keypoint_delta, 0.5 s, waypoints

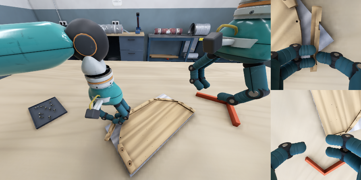R 186 139 176, 0 100 0, -34 0 94, 30, tips 0 -24 130, 12 23 130, -12 23 131. L -72 261 188, 6 100 0, -99 6 13, 0, tips 0 9 130, 12 -8 131, -12 -8 131. Base. Head 3 36. Camera 291, 0 59 81, 100 0 0

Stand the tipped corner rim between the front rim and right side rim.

R500500500502500496499500504t500500500i500500500m500500500 L496484503508499497499499500t500494497i500503498m500503498 E499500
